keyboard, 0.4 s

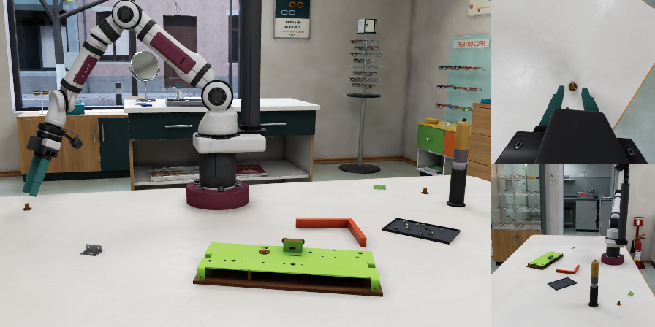R -549 335 1254, -29 92 -28, -69 0 72, 34. Camera 385, 0 20 98, 100 -1 0

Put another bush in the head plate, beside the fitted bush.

> f1
